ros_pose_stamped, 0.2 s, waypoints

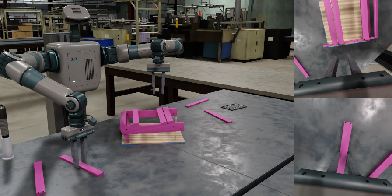R 691 -365 14, 0 1 -100, 12 -99 -1, 29. L 504 261 183, 0 0 -100, -64 -77 0, 38. Base. Camera 1748 -940 582, -72 65 -24, 67 74 -1
right_pose: {position: {x: 0.6906, y: -0.3650, z: 0.0136}, orientation: {x: -0.998, y: -0.061, z: 0.001, w: 0.005}}
right_gripper: {position: 0.0292}
left_pose: {position: {x: 0.5043, y: 0.2611, z: 0.1828}, orientation: {x: 0.940, y: -0.342, z: 0.002, w: 0.001}}
left_gripper: {position: 0.0382}
base: {forward: 0.0000, left: 0.0000, turn_left: 0.000}

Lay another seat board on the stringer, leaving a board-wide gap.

right_pose: {position: {x: 0.6906, y: -0.3648, z: 0.0171}, orientation: {x: -0.998, y: -0.061, z: 0.002, w: 0.004}}
right_gripper: {position: 0.0192}
left_pose: {position: {x: 0.5049, y: 0.2592, z: 0.1849}, orientation: {x: 0.940, y: -0.340, z: 0.001, w: 0.004}}
left_gripper: {position: 0.0482}
